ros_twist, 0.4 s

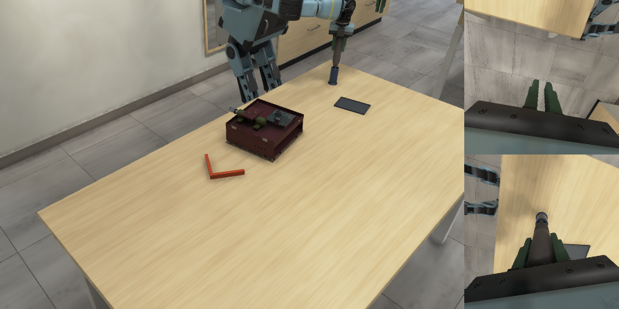R 467 7 952, 0 0 -100, 87 49 0, 36. L 458 377 1047, 0 -1 -100, -100 2 0, 13. Base. Camera 1426 -1674 1768, -56 55 -62, 70 71 0

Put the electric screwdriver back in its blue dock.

right_twist: {linear: {x: -0.001, y: -0.001, z: -0.027}, angular: {x: 0.00, y: 0.00, z: 0.00}}
right_gripper: {position: 0.000}
left_twist: {linear: {x: 0.000, y: 0.000, z: 0.000}, angular: {x: 0.00, y: 0.00, z: 0.00}}
left_gripper: {position: 0.013}
cmd_vel: {linear: {x: 0.000, y: 0.000}, angular: {z: 0.000}}
